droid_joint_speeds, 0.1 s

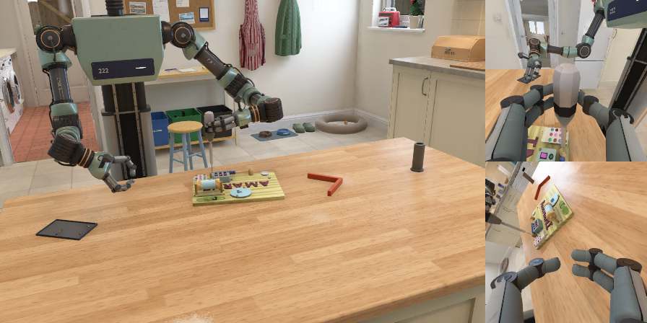R joints 15 -2 83 54 -95 56, 501 -33 102, -1 82 -57, 65 -43 -62, 14, tips 0 -16 129, 12 15 131, -12 15 131. L joints 0 44 88 124 -100 -4, 378 264 218, -16 -97 -17, -99 16 -1, 27, tips 0 22 144, 12 -22 146, -12 -22 146. Torso joints 731. Base. Camera 1845 -94 617, -89 29 -34, 32 95 -4

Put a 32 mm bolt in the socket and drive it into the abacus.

[0.00, 0.00, 0.00, 0.00, 0.00, 0.00, 0.89, 0.000, 0.000, 0.000, 0.000, 0.000, 0.000, 0.000, 0.000, 0.000, 0.00, 0.00, 0.00, 0.00, 0.00, 0.00, 0.90, 0.000, 0.000, 0.000, 0.000, 0.000, 0.000, 0.000, 0.000, 0.000, 0.000, 0.000, 0.000, 0.00]
